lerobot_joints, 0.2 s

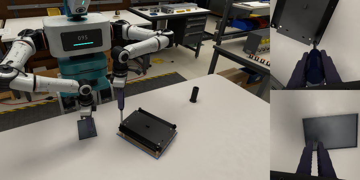R joints 85 22 -112 110 -103 70 -158, 357 -63 51, 0 -1 -100, -93 35 0, 11. L joints 94 30 -91 105 -87 90 -45, 425 92 211, 0 0 -100, 87 -50 0, 29. Torso joints 386. Base. Camera 1091 -165 782, -74 37 -57, 43 90 2
{"right_j1.pos": 85.0, "right_j2.pos": 22.0, "right_j3.pos": -111.6, "right_j4.pos": 109.7, "right_j5.pos": -102.9, "right_j6.pos": 70.1, "right_j7.pos": -158.3, "right_grip.pos": 9, "left_j1.pos": 93.6, "left_j2.pos": 29.7, "left_j3.pos": -90.8, "left_j4.pos": 104.6, "left_j5.pos": -86.5, "left_j6.pos": 90.0, "left_j7.pos": -45.1, "left_grip.pos": 22, "t1.pos": 386.2, "forward.pos": 0.0, "left.pos": 0.0, "turn_left.pos": 0.0}

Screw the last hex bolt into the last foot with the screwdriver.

{"right_j1.pos": 83.9, "right_j2.pos": 21.1, "right_j3.pos": -112.2, "right_j4.pos": 108.7, "right_j5.pos": -104.0, "right_j6.pos": 69.3, "right_j7.pos": -159.4, "right_grip.pos": 17, "left_j1.pos": 93.6, "left_j2.pos": 29.7, "left_j3.pos": -90.8, "left_j4.pos": 104.6, "left_j5.pos": -86.4, "left_j6.pos": 90.1, "left_j7.pos": -45.1, "left_grip.pos": 0, "t1.pos": 386.2, "forward.pos": 0.1, "left.pos": 0.0, "turn_left.pos": 0.0}
